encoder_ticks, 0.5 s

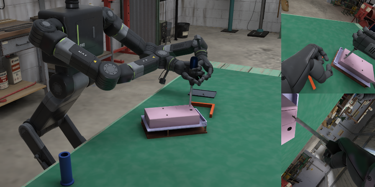R joints 60 -8 -75 69 -23 -80 -10, 612 66 224, 70 -70 -14, 68 72 -16, 0, tips 16 44 122, 23 53 124, 6 52 123, -10 37 75, -23 36 73. L joints 36 35 -9 75 82 -77 15, 545 258 172, -20 -77 -61, -98 13 16, 2, tips 17 -34 106, 18 -60 108, 7 -43 74, -10 -40 66, -21 -39 59. Torso joints 312. Base. Camera 1081 -1256 719, -46 81 -37, 87 49 -1
2733,1953,1195,2835,1788,1132,1937,0,16,44,122,23,53,124,6,52,123,-10,37,75,-23,36,73,2458,2452,1944,2906,2981,1171,2223,2,17,-34,106,18,-60,108,7,-43,74,-10,-40,66,-21,-39,59,312,0,0,2048

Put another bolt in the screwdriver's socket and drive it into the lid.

2735,1941,1193,2817,1785,1137,1939,0,16,46,121,23,50,123,6,52,123,-10,40,65,-21,39,59,2458,2452,1944,2906,2981,1171,2222,3,17,-33,106,18,-60,108,7,-43,74,-10,-40,66,-21,-39,59,312,0,0,2048
